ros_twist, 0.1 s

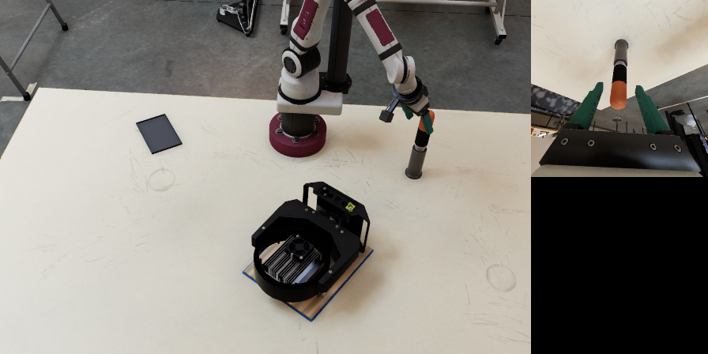R 138 314 211, -30 35 -89, -76 -65 0, 60. Camera 1338 30 1267, -68 -6 -73, -9 100 0

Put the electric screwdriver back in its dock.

finished: true
